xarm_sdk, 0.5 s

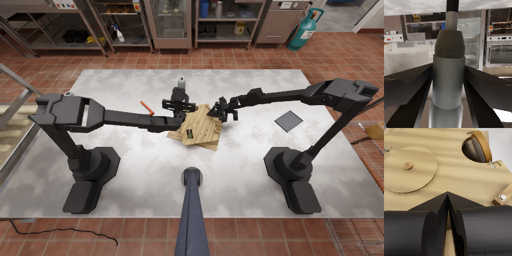R 345 -97 808, 8 74 -67, 99 -12 0, 0. L 376 53 943, 99 -7 -15, 8 99 10, 29. Head 0 60. Camera -93 0 1412, 50 0 -87, 0 -100 0
right.set_servo_cartesian([345.2, -97.0, 808.4, -179.8, -47.9, 83.2])
right.set_gripper_position(0)
left.set_servo_cartesian([376.3, 53.4, 943.1, 145.5, 79.8, 141.1])
left.set_gripper_position(376)
head.move(0.0, 59.9)

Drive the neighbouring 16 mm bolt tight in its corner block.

right.set_servo_cartesian([345.4, -96.8, 808.4, -179.6, -48.0, 83.1])
left.set_servo_cartesian([379.2, 66.9, 943.8, 177.2, 80.9, 172.3])
left.set_gripper_position(247)
